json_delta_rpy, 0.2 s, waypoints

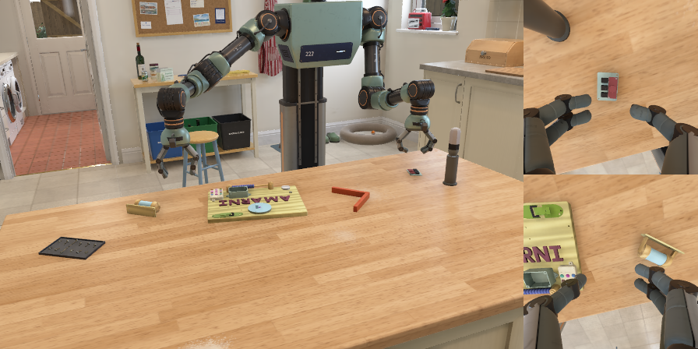R 426 -676 130, -2 -1 -100, -22 -97 1, 68, tips 0 -43 145, 12 42 147, -12 42 147. L 462 196 84, -1 -2 -100, -37 -93 3, 48, tips 0 33 129, 12 -32 131, -12 -32 131. Base. Camera 1844 -870 617, -89 30 -34, 33 94 -4

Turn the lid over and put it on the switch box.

{"right": {"position": {"x": 0.1, "y": 0.4, "z": 0.2}, "index": {"index_x": 0.0, "index_y": 0.4, "index_z": 0.0}, "middle": {"middle_x": 0.0, "middle_y": 0.4, "middle_z": 0.0}}, "left": {"position": {"x": 0.0, "y": 0.8, "z": -3.2}, "thumb": {"thumb_x": 0.0, "thumb_y": 0.1, "thumb_z": 0.0}, "index": {"index_x": 0.0, "index_y": 0.0, "index_z": -0.3}, "middle": {"middle_x": 0.0, "middle_y": 0.2, "middle_z": -0.8}}, "base": {"forward": 0.0, "left": 0.1, "turn_left": 0.0}}
